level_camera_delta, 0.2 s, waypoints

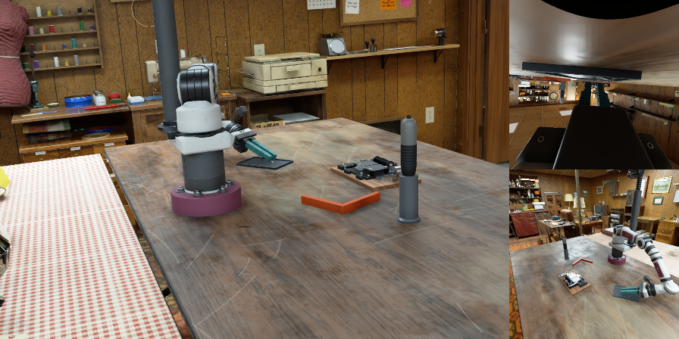R 19 425 1811, 69 39 -61, 66 0 75, 10. Camera 450, -2 25 97, 100 7 0

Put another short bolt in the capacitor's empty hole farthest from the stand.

R500508500500500500500
